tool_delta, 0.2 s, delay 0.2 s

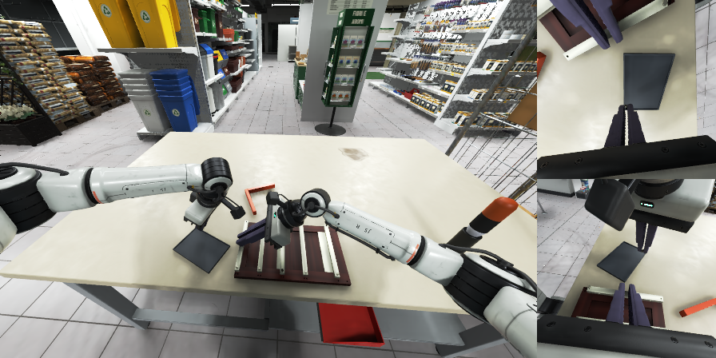R -80 479 318, -75 66 5, 6 0 100, 9. L -214 466 362, -39 90 19, -35 4 -93, 6. Base. Head 4 38. Camera 517, 0 61 79, 100 0 0

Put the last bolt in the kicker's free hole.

R498500501500499500501 L528474484502533488494 B500500500
